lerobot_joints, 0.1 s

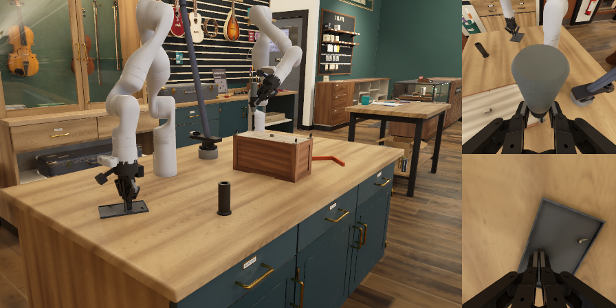R joints -42 40 22 115 -29 30 -12, 281 -675 28, 1 -2 -100, -99 13 -1, 2. L joints 51 1 43 131 -55 69 -53, 244 60 296, -20 -73 -65, -97 26 0, 30. Camera 1226 -1304 464, -62 75 -24, 77 64 1
{"right_j1.pos": -42.1, "right_j2.pos": 39.6, "right_j3.pos": 22.1, "right_j4.pos": 115.0, "right_j5.pos": -28.9, "right_j6.pos": 29.8, "right_j7.pos": -12.5, "right_grip.pos": 2, "left_j1.pos": 51.2, "left_j2.pos": 1.1, "left_j3.pos": 42.7, "left_j4.pos": 130.8, "left_j5.pos": -54.8, "left_j6.pos": 68.8, "left_j7.pos": -53.1, "left_grip.pos": 35}

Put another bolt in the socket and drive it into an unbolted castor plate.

{"right_j1.pos": -42.2, "right_j2.pos": 39.8, "right_j3.pos": 21.9, "right_j4.pos": 115.1, "right_j5.pos": -29.1, "right_j6.pos": 29.4, "right_j7.pos": -12.3, "right_grip.pos": 0, "left_j1.pos": 51.2, "left_j2.pos": 1.0, "left_j3.pos": 42.7, "left_j4.pos": 130.7, "left_j5.pos": -54.8, "left_j6.pos": 68.8, "left_j7.pos": -53.1, "left_grip.pos": 0}
